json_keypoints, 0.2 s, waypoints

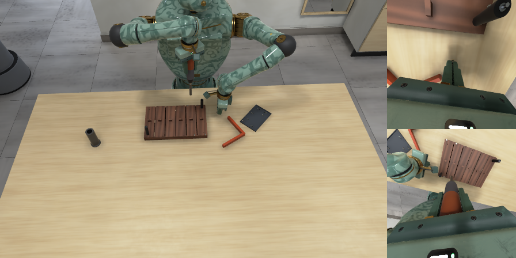R 439 -25 328, 0 -1 -100, 50 -87 1, 34. L 437 120 30, 0 -9 -100, -99 11 -1, 2. Base. Camera 1361 -21 1190, -58 0 -82, 2 100 -1
{"right": {"points": [438.9, -24.5, 447.6, 425.6, -1.9, 327.5, 452.6, -48.7, 327.8]}, "left": {"points": [437.6, 130.2, 149.3, 426.7, 120.8, 29.6, 448.1, 118.5, 29.8]}, "base": [0.0, 0.0, 0.000]}

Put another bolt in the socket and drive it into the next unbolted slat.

{"right": {"points": [437.2, 9.2, 446.5, 432.6, 17.1, 326.4, 442.6, -0.2, 326.6]}, "left": {"points": [441.3, 161.4, 155.6, 428.7, 127.1, 40.8, 448.6, 125.1, 41.0]}, "base": [-0.2, 0.0, 0.000]}
